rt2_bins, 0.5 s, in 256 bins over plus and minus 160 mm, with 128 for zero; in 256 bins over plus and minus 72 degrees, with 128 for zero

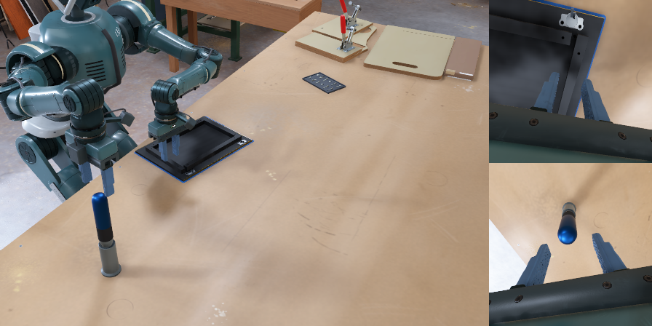R 530 -507 267, 0 0 -100, 99 -17 0, 62. L 399 -78 47, 1 0 -100, -26 -97 0, 34. Base. Camera 1249 -1188 991, -39 72 -58, 87 48 2

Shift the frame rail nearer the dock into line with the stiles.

0 128 128 128 128 128 128 111 126 127 112 128 129 126 177 128 128 128
